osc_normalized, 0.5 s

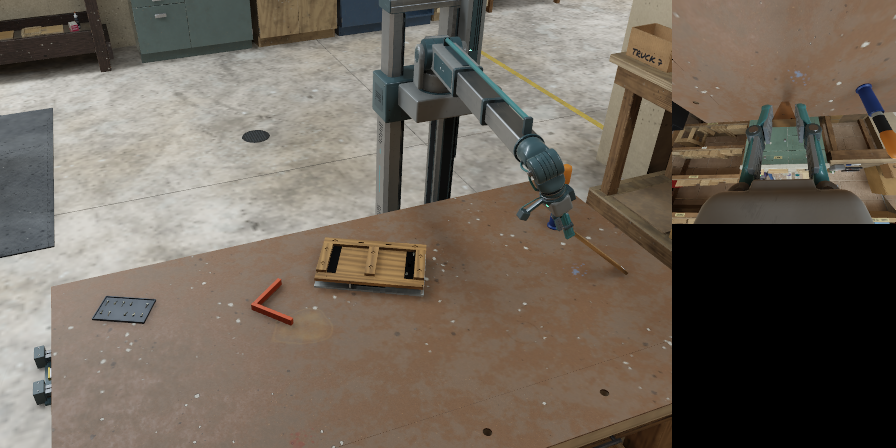R 972 -72 203, 2 42 -91, -100 4 -1, 28. Base. Camera 2142 -1090 1209, -79 25 -56, 32 95 -2

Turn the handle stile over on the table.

[-0.003, -0.253, -0.464, -0.410, 0.018, -0.003, 0.58, 0.000, 0.000, 0.000]
